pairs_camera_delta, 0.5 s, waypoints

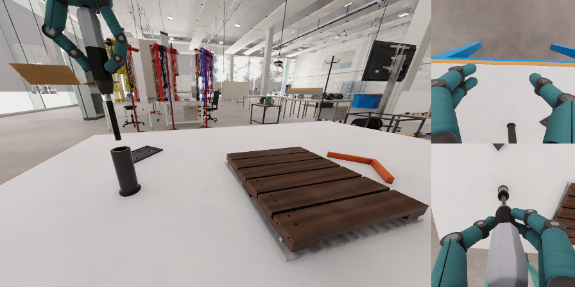R -218 -148 267, 1 94 34, 91 -15 40, 19, tips 0 -18 143, 12 19 145, -12 18 145. L -575 11 165, 0 94 34, -23 -33 91, 79, tips 0 49 145, 12 -48 147, -12 -48 146. Base. Head -30 20. Camera 236, 0 -94 -34

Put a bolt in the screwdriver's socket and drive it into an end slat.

R: position x=+0 y=-1 z=+0 grip=-15 thumb thumb_x=+0 thumb_y=+26 thumb_z=-13 index index_x=+0 index_y=-21 index_z=-8 middle middle_x=+0 middle_y=-20 middle_z=-8 | L: position x=+0 y=+0 z=+0 grip=+1 thumb thumb_x=+0 thumb_y=+0 thumb_z=+0 index index_x=+0 index_y=+0 index_z=+0 middle middle_x=+0 middle_y=+0 middle_z=+0 | base forward=+9 left=+11 turn_left=-3.7
